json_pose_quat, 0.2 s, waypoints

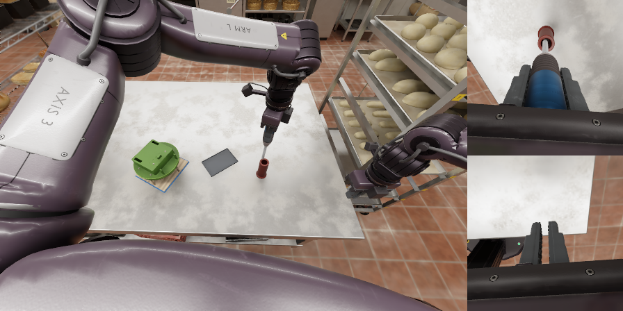R 409 -332 163, 0 0 -100, 17 -99 0, 7. L 524 -39 271, 0 1 -100, 97 -25 0, 34. Base. Head 10 55. Camera 128 9 698, 56 10 -82, 17 -98 0
{"right": {"position": [0.409, -0.332, 0.163], "rotation": [0.000, 0.996, 0.087, -0.002], "gripper": 0.007}, "left": {"position": [0.524, -0.039, 0.271], "rotation": [0.003, -0.792, -0.611, -0.001], "gripper": 0.034}, "base": [0.000, 0.000, 0.000], "head": [0.174, 0.959]}

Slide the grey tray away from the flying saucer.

{"right": {"position": [0.408, -0.331, 0.163], "gripper": 0.009}, "left": {"position": [0.525, -0.046, 0.267], "rotation": [0.001, -0.792, -0.611, -0.001], "gripper": 0.000}, "head": [0.172, 0.959]}
